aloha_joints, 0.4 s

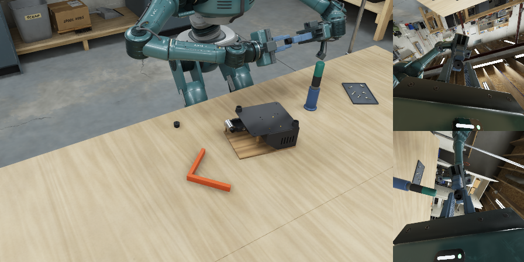R joints 72 52 -84 109 -7 33 -37, 430 -15 261, 1 100 -1, -50 1 87, 20. L joints 48 44 -53 107 139 -42 80, 431 9 260, -1 -100 -1, 87 -1 50, 29. Torso joints 337. Base. Camera 1260 -852 794, -67 40 -63, 51 86 0
[0.843, 0.770, -0.925, 1.871, 2.421, -0.727, 1.390, 0.27, 1.265, 0.909, -1.474, 1.895, -0.128, 0.580, -0.647, 0.18, 0.337, 0.000, 0.000, 0.000]

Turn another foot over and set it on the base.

[0.839, 0.775, -0.920, 1.871, 2.425, -0.732, 1.387, 0.37, 1.263, 0.916, -1.472, 1.897, -0.127, 0.584, -0.648, 0.00, 0.337, 0.000, 0.000, 0.000]
